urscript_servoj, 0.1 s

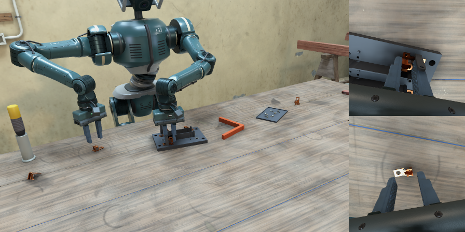R joints 106 71 -124 114 -93 71 19, 386 -342 59, 0 0 -100, 39 -92 0, 36. L joints 73 -7 -83 56 -110 88 50, 502 -79 32, 0 0 -100, -20 -98 0, 18. Torso joints 332. Base. Camera 1364 -434 529, -84 37 -40, 43 90 -6
servoj([1.8429, 1.2451, -2.1601, 1.9984, -1.6295, 1.2330, 0.3356]) # right
rq_move(171) # right
servoj([1.2679, -0.1137, -1.4417, 0.9701, -1.9135, 1.5320, 0.8690]) # left
rq_move(213) # left
set_torso([0.332])
set_base([0.000, 0.000, 0.0000])

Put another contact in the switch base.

servoj([1.2660, -0.1099, -1.4420, 0.9743, -1.9147, 1.5311, 0.8782]) # left
rq_move(178) # left
